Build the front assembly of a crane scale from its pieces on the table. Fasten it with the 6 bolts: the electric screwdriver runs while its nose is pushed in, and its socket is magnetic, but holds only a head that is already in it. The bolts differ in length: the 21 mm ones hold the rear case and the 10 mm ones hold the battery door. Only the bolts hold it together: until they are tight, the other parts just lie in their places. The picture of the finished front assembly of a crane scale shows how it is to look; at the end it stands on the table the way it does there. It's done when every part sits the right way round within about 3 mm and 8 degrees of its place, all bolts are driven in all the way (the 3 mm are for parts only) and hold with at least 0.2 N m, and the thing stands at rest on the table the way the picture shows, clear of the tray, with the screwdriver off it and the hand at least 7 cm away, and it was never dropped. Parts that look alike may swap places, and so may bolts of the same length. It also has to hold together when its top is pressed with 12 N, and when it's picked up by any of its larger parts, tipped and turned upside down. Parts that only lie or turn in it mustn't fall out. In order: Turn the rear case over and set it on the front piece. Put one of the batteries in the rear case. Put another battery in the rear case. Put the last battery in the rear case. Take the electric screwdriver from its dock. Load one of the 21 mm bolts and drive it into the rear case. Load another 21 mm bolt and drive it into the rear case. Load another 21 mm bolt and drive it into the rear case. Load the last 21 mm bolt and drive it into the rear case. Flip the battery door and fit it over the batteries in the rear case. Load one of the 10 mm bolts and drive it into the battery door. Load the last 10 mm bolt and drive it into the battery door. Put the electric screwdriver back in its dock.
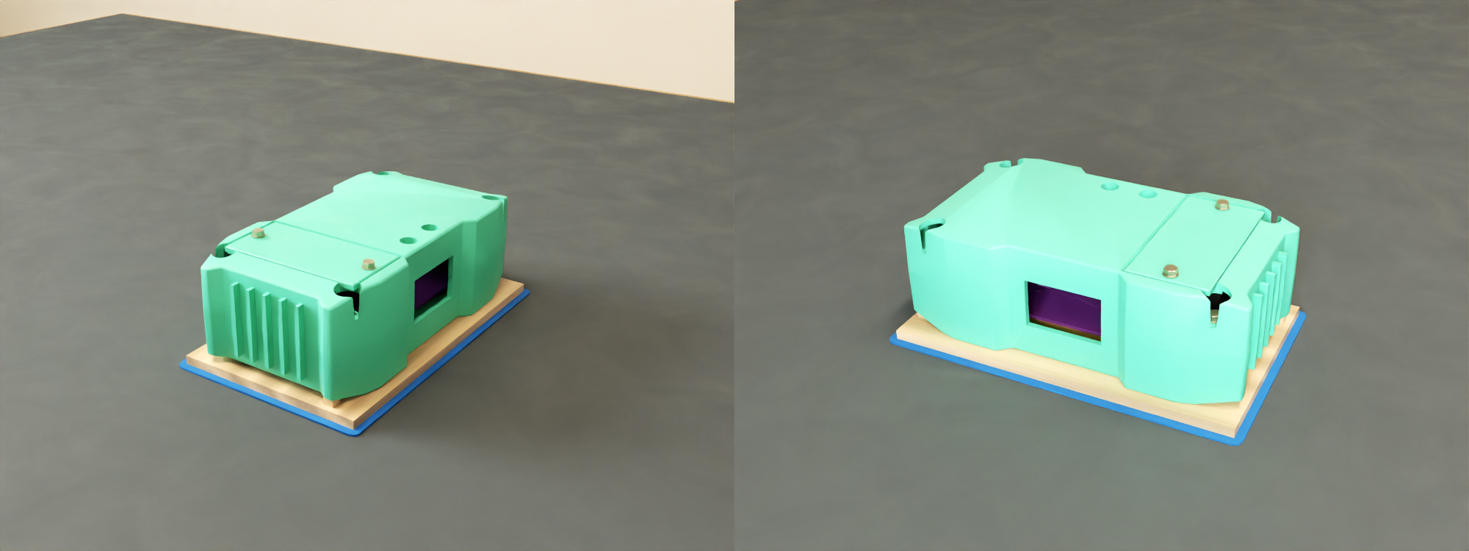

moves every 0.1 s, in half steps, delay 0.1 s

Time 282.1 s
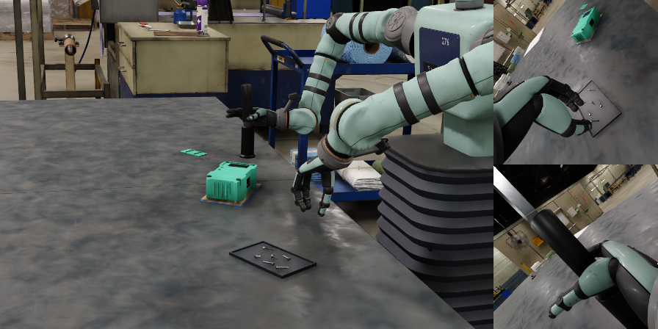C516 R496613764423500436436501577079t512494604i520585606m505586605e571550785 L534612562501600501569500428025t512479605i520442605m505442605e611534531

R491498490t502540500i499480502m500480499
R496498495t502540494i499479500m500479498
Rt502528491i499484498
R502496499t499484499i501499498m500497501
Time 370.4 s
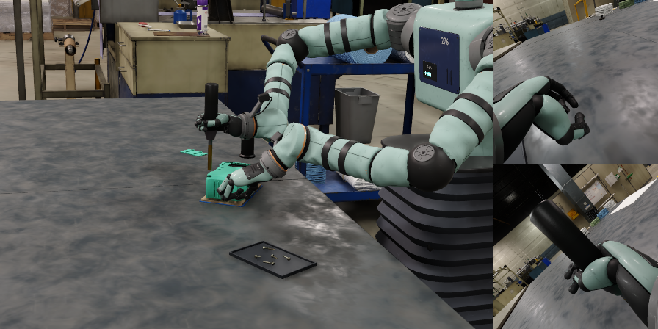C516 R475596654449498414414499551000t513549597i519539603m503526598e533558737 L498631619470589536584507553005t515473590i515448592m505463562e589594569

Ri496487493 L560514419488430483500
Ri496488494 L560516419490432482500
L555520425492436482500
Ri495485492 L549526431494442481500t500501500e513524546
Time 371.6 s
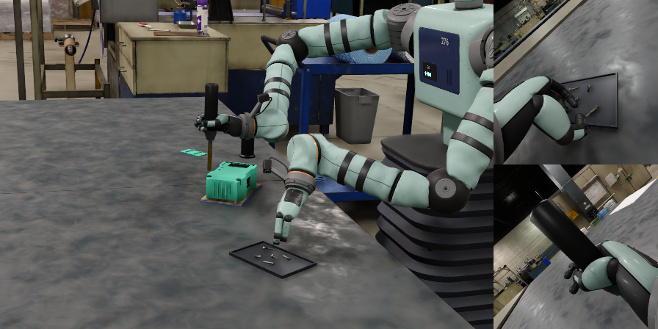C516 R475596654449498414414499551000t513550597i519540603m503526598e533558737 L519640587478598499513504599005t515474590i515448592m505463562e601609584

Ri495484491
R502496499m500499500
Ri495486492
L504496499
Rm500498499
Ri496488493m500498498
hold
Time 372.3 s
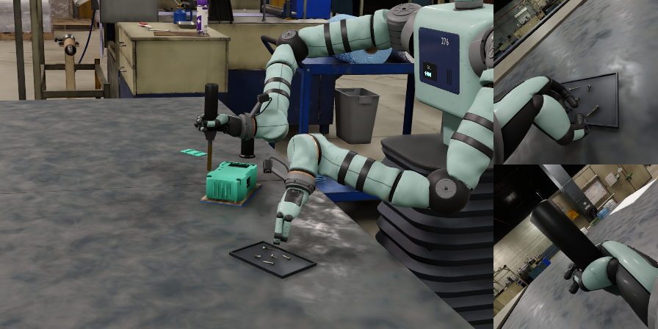C516 R475596654449498414414499551000t513550597i519539602m503526598e533558737 L519640587478598499513504599005t515474590i515448592m505463562e602609584

Ri496487493
Ri496486492m500499500
L500498500502500499500
L492502501510498499500
Rm499499499 L482506502518496498500
L482514502518496498500
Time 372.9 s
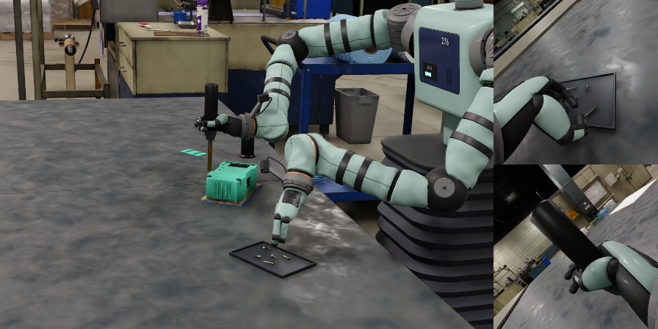C516 R475596654449498414414499551000t513550597i519539602m503526598e533558737 L518641587479598504512498599005t515474590i515448592m505463562e601609584

L487520500514498498500
L496516499508500499500
Rm500498499 L502510499
Le496496493
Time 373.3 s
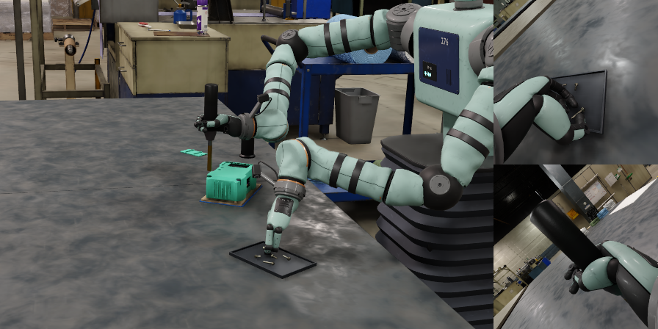C516 R475596654449498414414499551000t513550597i519539602m503526598e533558737 L515645587480597512511490599005t515474590i515448591m505463562e598607584

L503504501i499499501
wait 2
Ri496487493
Li499498502
Li499498503
hold
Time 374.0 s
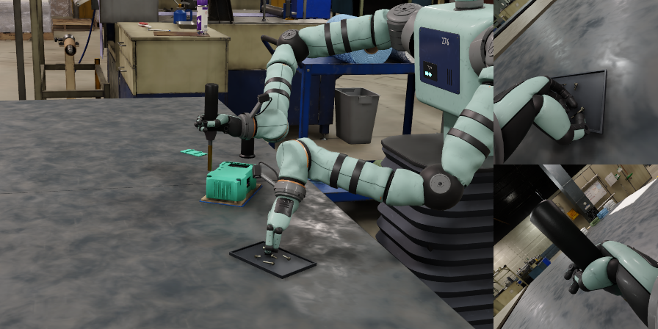C516 R475596654449498414414499551000t513550597i519539602m503526598e533558737 L515645587479597512511490599005t515474590i515449591m505463562e598607583

Li500499501
Lt500497499i500501500
Lt501494498i501504499m500500497
Lt501493497i501505498
Rm499498498 Lm500500497
Lt500497499i500503500m500500497
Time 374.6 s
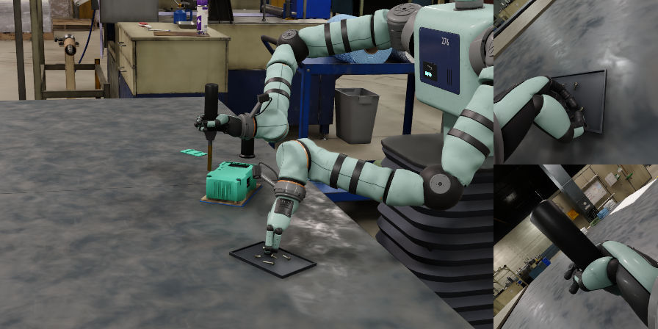C516 R475596654449498414414499551000t513550597i519539602m503526598e533558737 L515645587479597512511490599000t515469588i516452589m505463560e598607583

Lt500499501i500501501
Lt500498500i500502500m500500497
Lt500497500i500503500
Lt500497499m500500498
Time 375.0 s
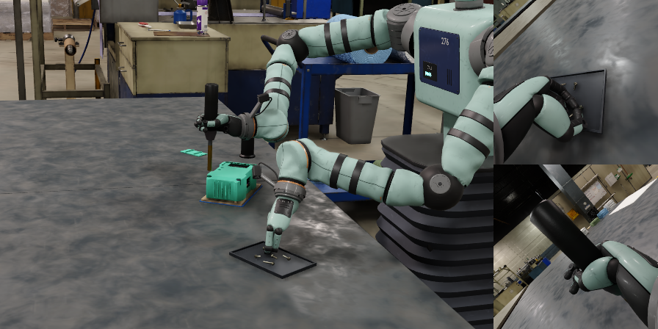C516 R475596654449498414414499551000t513550597i519539602m503525597e533558737 L515645587479597512511490599000t516466588i516454589m505463556e598607583

Lt500497499i501504499m500500498
Lt500496499
Lm500499498
Rt503513492 Li500504499
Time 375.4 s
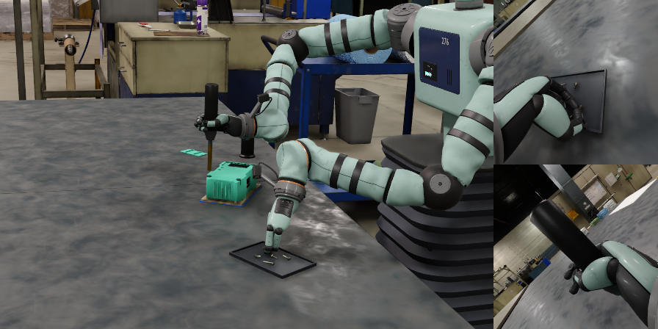C516 R475596654449498414414499551000t513550597i519539602m503525597e533558737 L515645587479597512511490599000t515466589i516454590m506463554e598607583

Lt500496498
Rm500499499
hold
hold
Rm500499500 L504496501
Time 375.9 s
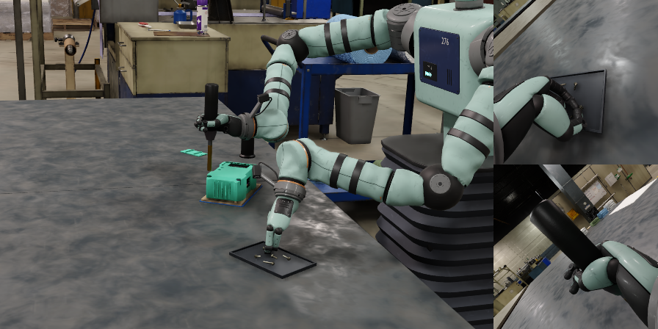C516 R475596654449498414414499551000t513550597i519539602m503525597e533558737 L515645587479597512511490599000t515466589i516454590m506462553e598607583

L504490501
L502482499
L502478499
L504482501
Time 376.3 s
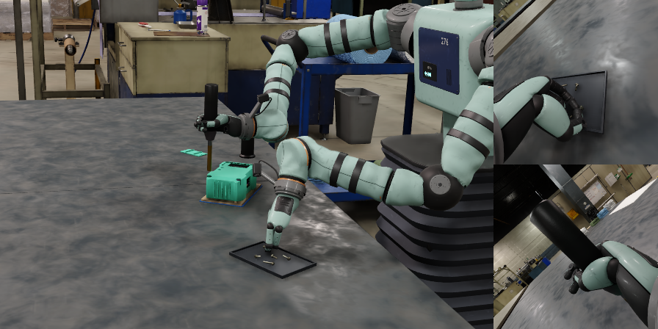C516 R475596654449498414414499551000t513550597i519539602m503526598e533558737 L515644587480597513511489599000t515466589i516455590m506462552e598607584

Rt503512493
L502496499
hold
hold
hold
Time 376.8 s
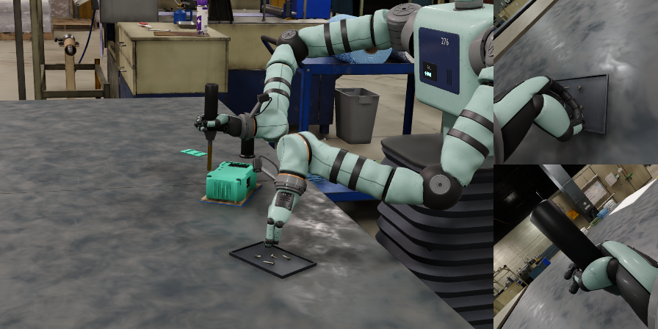C516 R475596654449498414414499551000t513550597i519539602m503526598e533558737 L515642587480597513511490599000t515466589i516455590m506462552e598607584

Rm499498499
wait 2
R504494499499500498500t502510495i496489495m500499499 L504496501
R508482491493502492500t501504499i497492497m500502501 L515486506498510501500
R511470484487502485500t500500501i498494497m501504502 L527476512497520503500
R519472475480502477500t499498502i497495498m501505503 L541470516494532506500e541510464
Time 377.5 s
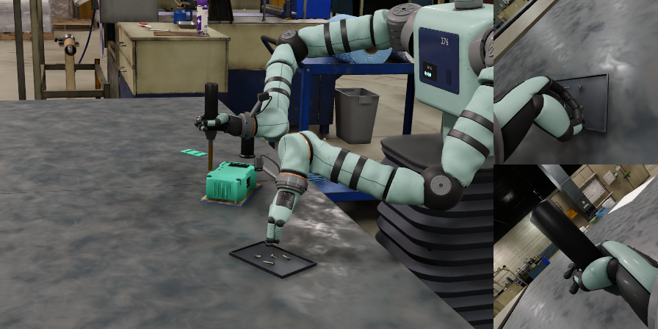C516 R475595654449497414414503551000t513549597i520540603m503526598e533558737 L516641588480597512514490599000t515466589i516455590m506462552e599608584

R523482467473504469500t499496503i497497499m501505504e495498485 L555470520492544507500
R524504463472504465500t499494504m501505504 L562484524494552508500
R523524461472504465500i498495498 L562504524494552508500
R525536462470504466500t499493504m502506504 L558522523494548508500
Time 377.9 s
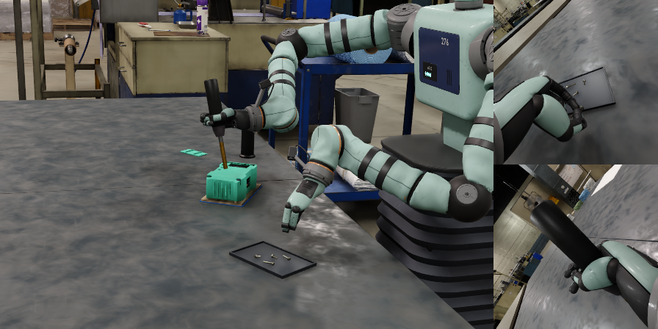C516 R479592647445492417419531550000t513548598i520542604m503527599e532558734 L527636592478597514544497590000t515466589i516455590m506462552e611610573

R528542463470504466500m501507504 L551532521496542508500t501495498i501505497e548474434
R530546463470504466500 L537534515499530504500
R531548460470504466500 L522530510501518502500
R535552459472504465500t500492504m501508505 L510520505
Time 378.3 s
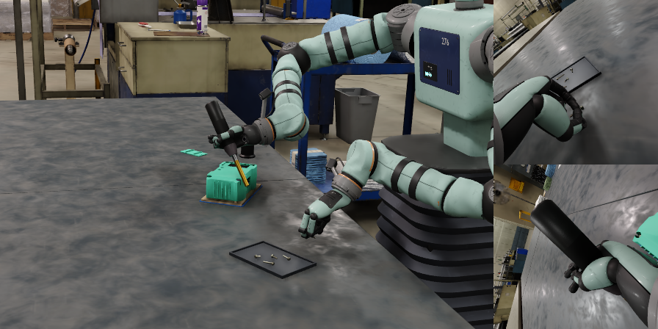C516 R484602639440488421433561541000t513548598i519542604m504527599e534567728 L537642597478596517569503573000t515465589i516455591m506462552e622606561

R539554458472502465500i499496499 L503512503t501496498i501504498
R539560458470502468500 L503508501t500499499i500501499
R539564458472504467500m501507504 L503506501t500501500i500499500
R541560457475504470500 L503504501t500502500
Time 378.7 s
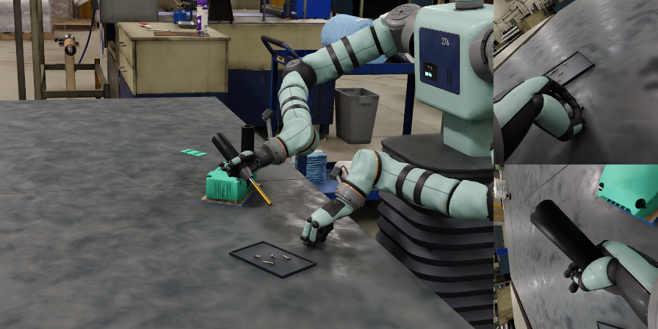C516 R492615629435486426453584525000t513547598i520542605m503527599e538578721 L538646597478596518571503570000t515465589i516455590m506462552e623606560

R541552457479502475500 L503506501i500498501
R540542462486500482500m501507505 Li500499500
R536532467492500488500 Lt499502502i499499501m500501510
R529524474496500493500 Lt499500501i500501500m500501509
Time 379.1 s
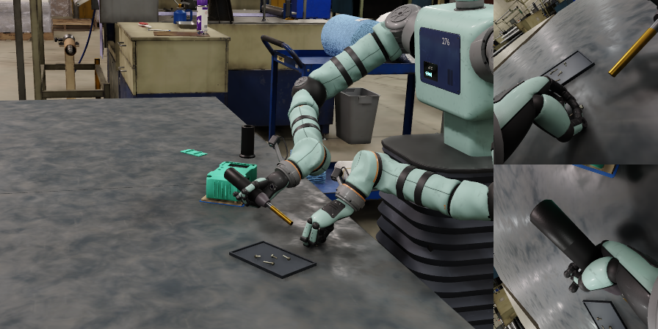C516 R500628620431486429470595511000t513547598i520542605m504528599e544587714 L538646597478596518571504570000t516466588i516454590m506462552e623606560

R521516481496500495500 Li500502500m500500505
R513508489 Lm500500499
R505500496499498498500
Lm500500498
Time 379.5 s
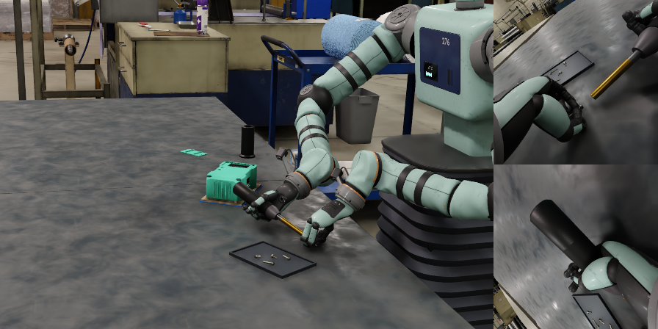C516 R505633615430486430474596508000t513547598i520542605m504528600e547591709 L538646597478596518571503570000t516466588i516454590m506463560e623606560

hold
Lm500500498
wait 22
Rt501492504
hold
hold
hold
hold
hold
Rm501506503
hold
hold
hold
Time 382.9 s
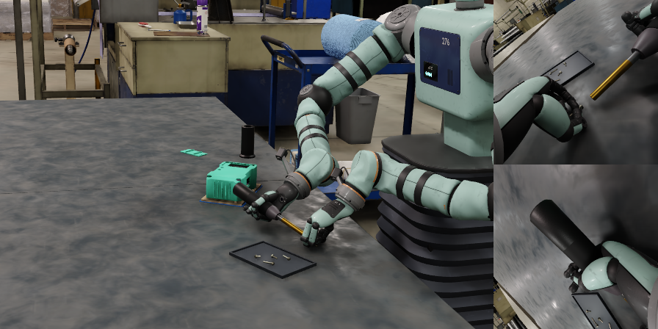C516 R505633615430486429474596507000t513547599i520542605m503527599e547591709 L538646597478596518571503570000t516466588i516454590m506464557e623606560

R501500497502502499500
R503504491503504501500i499495498
R506506487
R507506489t500493504
